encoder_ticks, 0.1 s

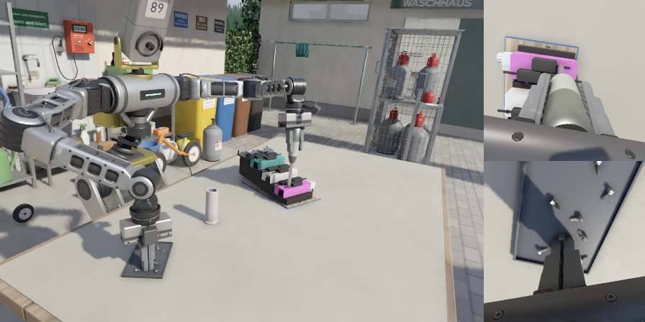R joints 81 63 -103 93 -99 68 -119, 448 -366 16, 5 -3 -100, 49 87 0, 2. L joints 93 34 -82 70 -92 90 8, 578 203 214, 15 -8 -99, -47 -88 0, 34. Torso joints 363. Base. Camera 963 -850 526, -46 83 -32, 86 51 7
2966,2768,879,3101,926,2817,699,2,3101,2435,1116,2849,996,3071,2140,34,363,0,0,2048

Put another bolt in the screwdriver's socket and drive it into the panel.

2965,2766,879,3098,927,2817,698,0,3095,2435,1114,2850,995,3066,2139,24,363,0,0,2048
